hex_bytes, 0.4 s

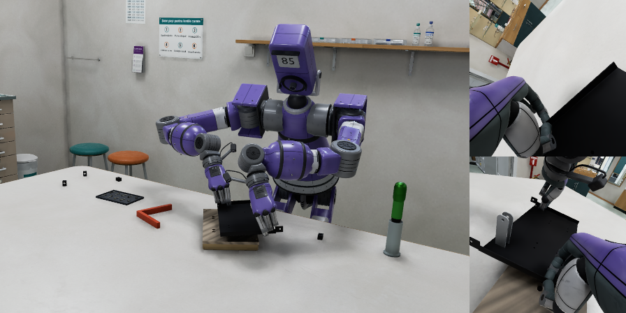R 3 501 1427, 29 96 2, 8 0 -100, 0, tips 17 39 107, 19 51 108, 6 45 63, -10 43 56. L 110 499 1197, 29 96 2, -7 0 100, 0, tips 17 -39 105, 19 -51 109, 6 -45 62, -10 -43 55. Base. Camera 1324, 1 23 97, 100 -4 0

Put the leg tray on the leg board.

6625FC8607E8802834FFF8008008008008008008008008008008008009DE9FB85F8047FB826FF0800800800800800800800800800800800800800800800
